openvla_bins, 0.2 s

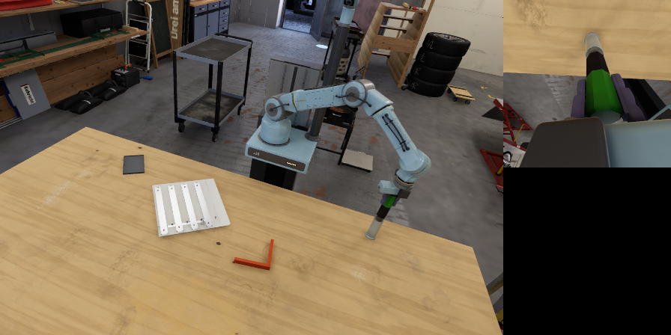R 550 137 1184, -13 80 58, -99 -13 -4, 33. Base. Camera 1691, 12 -80 -58

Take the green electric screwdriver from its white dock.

128 128 128 128 128 128 1 128 128 128
